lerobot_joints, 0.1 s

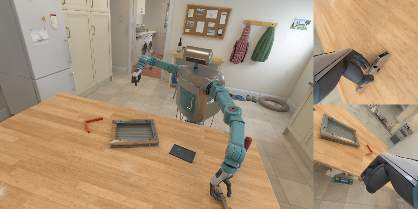R joints 115 71 -83 119 85 -69 26, 526 -269 956, 1 0 -100, 91 43 1, 0, tips 21 44 81, 18 46 124, 6 44 74. L joints 103 63 -101 29 105 -62 -79, 520 726 801, -18 54 -82, -76 45 47, 28, tips 15 -26 124, 24 -69 125, 7 -69 125. Torso joints 164. Base. Camera 1079 919 1501, -49 -73 -48, -86 50 10
{"right_j1.pos": 114.9, "right_j2.pos": 70.6, "right_j3.pos": -82.9, "right_j4.pos": 118.9, "right_j5.pos": 85.1, "right_j6.pos": -68.6, "right_j7.pos": 25.9, "right_grip.pos": 0, "right_thumb_x.pos": 20.9, "right_thumb_y.pos": 44.2, "right_thumb_z.pos": 80.5, "right_index_x.pos": 17.7, "right_index_y.pos": 46.4, "right_index_z.pos": 124.1, "right_middle_x.pos": 6.1, "right_middle_y.pos": 43.6, "right_middle_z.pos": 74.3, "left_j1.pos": 102.7, "left_j2.pos": 63.2, "left_j3.pos": -101.4, "left_j4.pos": 28.7, "left_j5.pos": 105.3, "left_j6.pos": -61.8, "left_j7.pos": -79.0, "left_grip.pos": 29, "left_thumb_x.pos": 15.4, "left_thumb_y.pos": -25.8, "left_thumb_z.pos": 124.3, "left_index_x.pos": 23.7, "left_index_y.pos": -68.5, "left_index_z.pos": 125.0, "left_middle_x.pos": 6.6, "left_middle_y.pos": -68.6, "left_middle_z.pos": 125.3, "t1.pos": 164.2, "forward.pos": 0.0, "left.pos": 0.0, "turn_left.pos": 0.0}

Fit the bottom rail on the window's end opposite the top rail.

{"right_j1.pos": 114.9, "right_j2.pos": 70.6, "right_j3.pos": -82.9, "right_j4.pos": 119.0, "right_j5.pos": 85.1, "right_j6.pos": -68.7, "right_j7.pos": 25.9, "right_grip.pos": 0, "right_thumb_x.pos": 20.9, "right_thumb_y.pos": 44.8, "right_thumb_z.pos": 81.3, "right_index_x.pos": 17.4, "right_index_y.pos": 48.0, "right_index_z.pos": 125.0, "right_middle_x.pos": 6.3, "right_middle_y.pos": 43.2, "right_middle_z.pos": 74.9, "left_j1.pos": 100.4, "left_j2.pos": 62.5, "left_j3.pos": -100.5, "left_j4.pos": 27.4, "left_j5.pos": 106.4, "left_j6.pos": -60.6, "left_j7.pos": -80.0, "left_grip.pos": 29, "left_thumb_x.pos": 15.5, "left_thumb_y.pos": -25.5, "left_thumb_z.pos": 124.4, "left_index_x.pos": 23.7, "left_index_y.pos": -68.1, "left_index_z.pos": 124.6, "left_middle_x.pos": 6.6, "left_middle_y.pos": -68.8, "left_middle_z.pos": 125.4, "t1.pos": 164.3, "forward.pos": 0.0, "left.pos": 0.0, "turn_left.pos": 0.0}
